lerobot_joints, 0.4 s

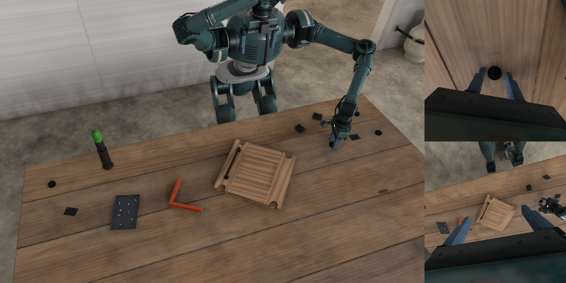R joints 132 34 -80 96 -48 116 -104, 326 -133 1217, 0 0 -100, 0 100 0, 110. L joints 91 36 -113 82 -85 68 -65, 521 216 778, -1 0 -100, -94 34 1, 42. Torso joints 326. Base. Camera 1299 -617 1847, -65 21 -73, 30 95 0
{"right_j1.pos": 132.1, "right_j2.pos": 33.8, "right_j3.pos": -80.1, "right_j4.pos": 96.2, "right_j5.pos": -47.6, "right_j6.pos": 115.6, "right_j7.pos": -104.3, "right_grip.pos": 100, "left_j1.pos": 91.1, "left_j2.pos": 36.2, "left_j3.pos": -113.2, "left_j4.pos": 82.0, "left_j5.pos": -85.5, "left_j6.pos": 67.9, "left_j7.pos": -65.1, "left_grip.pos": 39, "t1.pos": 325.5, "forward.pos": 0.0, "left.pos": 0.0, "turn_left.pos": 0.0}

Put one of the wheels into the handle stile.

{"right_j1.pos": 132.1, "right_j2.pos": 33.8, "right_j3.pos": -80.1, "right_j4.pos": 96.2, "right_j5.pos": -47.6, "right_j6.pos": 115.6, "right_j7.pos": -104.3, "right_grip.pos": 100, "left_j1.pos": 90.9, "left_j2.pos": 36.1, "left_j3.pos": -113.3, "left_j4.pos": 81.9, "left_j5.pos": -85.7, "left_j6.pos": 67.7, "left_j7.pos": -65.0, "left_grip.pos": 39, "t1.pos": 325.5, "forward.pos": -0.2, "left.pos": -0.1, "turn_left.pos": 0.0}
